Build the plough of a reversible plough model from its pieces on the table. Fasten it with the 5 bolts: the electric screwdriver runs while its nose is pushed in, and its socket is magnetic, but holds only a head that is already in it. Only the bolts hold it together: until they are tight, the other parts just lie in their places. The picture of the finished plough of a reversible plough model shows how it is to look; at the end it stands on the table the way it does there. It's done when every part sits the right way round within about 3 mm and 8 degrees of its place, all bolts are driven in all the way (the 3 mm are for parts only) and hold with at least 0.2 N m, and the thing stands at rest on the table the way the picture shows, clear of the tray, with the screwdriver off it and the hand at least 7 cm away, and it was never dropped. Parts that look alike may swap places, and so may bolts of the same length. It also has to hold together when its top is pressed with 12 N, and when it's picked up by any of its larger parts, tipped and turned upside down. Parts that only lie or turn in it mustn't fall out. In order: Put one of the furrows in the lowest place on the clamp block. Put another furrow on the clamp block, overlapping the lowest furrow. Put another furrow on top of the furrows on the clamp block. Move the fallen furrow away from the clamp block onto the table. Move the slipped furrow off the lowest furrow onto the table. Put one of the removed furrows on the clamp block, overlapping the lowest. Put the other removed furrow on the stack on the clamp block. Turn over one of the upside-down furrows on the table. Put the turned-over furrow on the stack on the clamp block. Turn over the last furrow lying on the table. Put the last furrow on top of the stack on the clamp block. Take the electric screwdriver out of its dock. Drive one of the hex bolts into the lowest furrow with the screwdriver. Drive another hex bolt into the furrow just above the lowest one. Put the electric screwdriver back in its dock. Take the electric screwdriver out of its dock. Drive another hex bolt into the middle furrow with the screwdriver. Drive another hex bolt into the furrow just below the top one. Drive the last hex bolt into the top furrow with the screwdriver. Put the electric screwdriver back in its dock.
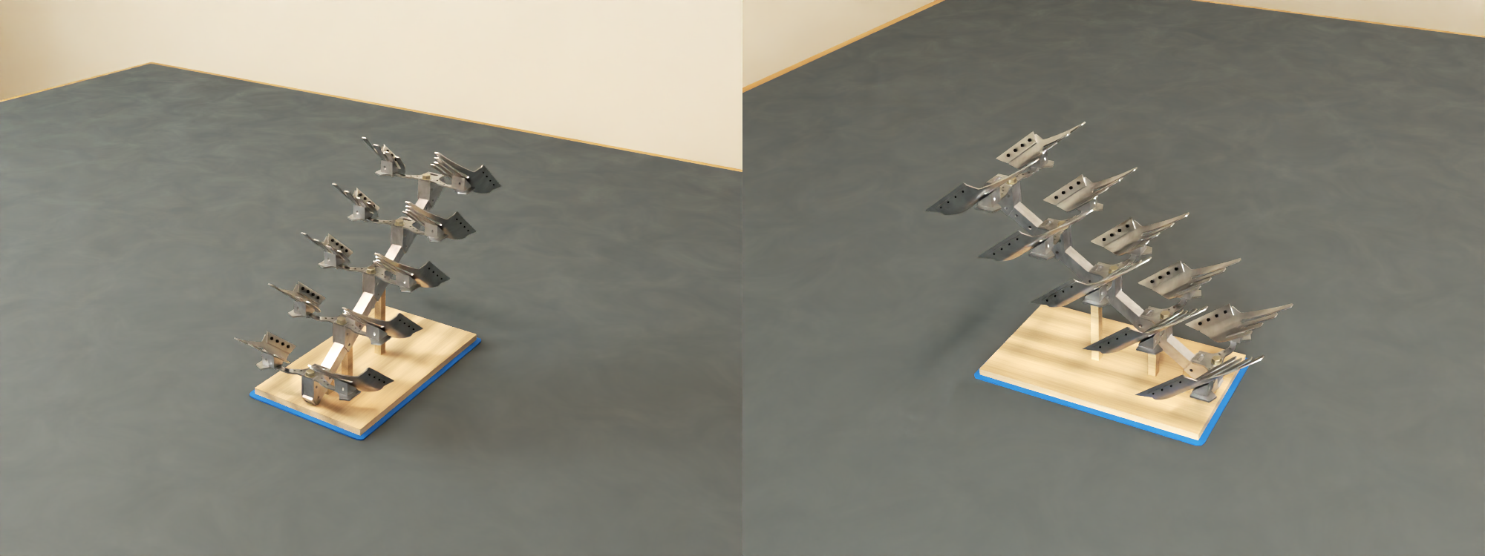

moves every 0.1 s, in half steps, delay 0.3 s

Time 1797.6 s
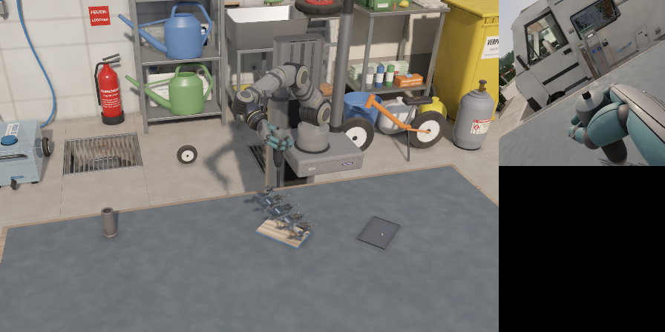C531 R533686595591533476470514405000t512531603i517545604m504542604e541671697

hold
hold
hold
hold
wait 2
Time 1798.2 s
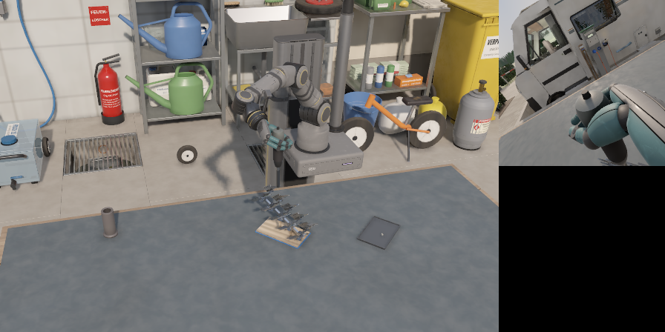C531 R533686595591533476470514405000t512531603i517545604m504542604e541671697

hold
Rt501503500
hold
hold
Rt502504499
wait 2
Rt501503499
hold
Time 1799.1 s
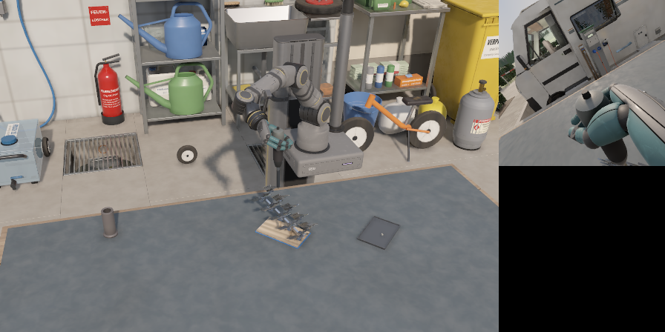C531 R533686595591533476470514405000t512531604i517545604m504542604e541671697

hold
hold
hold
hold
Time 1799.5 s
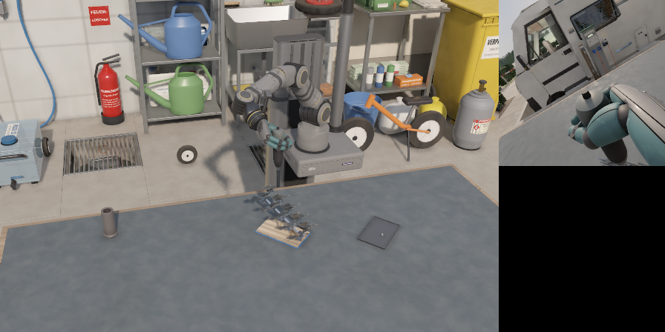C531 R533686595591533476470514405000t512531603i517545604m504542604e541671697

hold
hold
hold
hold
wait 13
